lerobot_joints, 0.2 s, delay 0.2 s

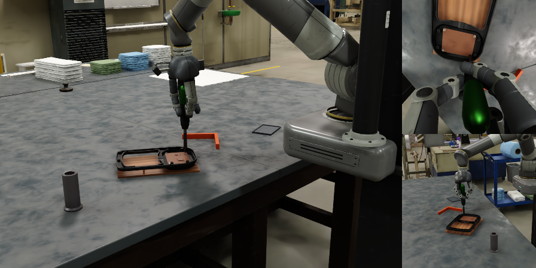R joints -63 48 -70 103 24 77 -20, 575 107 169, -1 -6 -100, 92 -40 2, 21, tips 0 -18 176, 30 -7 172, 0 26 178, -30 -9 172. Torso joints 702. Base. Camera -533 1065 542, 70 -64 -30, -68 -73 -1
{"j1.pos": -63.3, "j2.pos": 47.8, "j3.pos": -70.5, "j4.pos": 103.4, "j5.pos": 23.8, "j6.pos": 77.5, "j7.pos": -20.3, "grip.pos": 14, "thumb_x.pos": 0.0, "thumb_y.pos": -17.7, "thumb_z.pos": 176.1, "index_x.pos": 30.3, "index_y.pos": -7.2, "index_z.pos": 172.2, "middle_x.pos": 0.0, "middle_y.pos": 26.4, "middle_z.pos": 178.0, "ring_x.pos": -30.3, "ring_y.pos": -9.1, "ring_z.pos": 172.3, "t1.pos": 701.6, "forward.pos": 0.0, "left.pos": 0.0, "turn_left.pos": 0.0}

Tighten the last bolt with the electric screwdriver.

{"j1.pos": -63.1, "j2.pos": 48.1, "j3.pos": -70.1, "j4.pos": 103.3, "j5.pos": 24.1, "j6.pos": 77.3, "j7.pos": -20.2, "grip.pos": 4, "thumb_x.pos": 0.0, "thumb_y.pos": -1.2, "thumb_z.pos": 169.2, "index_x.pos": 30.3, "index_y.pos": -5.2, "index_z.pos": 173.4, "middle_x.pos": 0.0, "middle_y.pos": -1.3, "middle_z.pos": 167.1, "ring_x.pos": -30.3, "ring_y.pos": -8.3, "ring_z.pos": 172.3, "t1.pos": 701.3, "forward.pos": 0.0, "left.pos": 0.0, "turn_left.pos": 0.0}
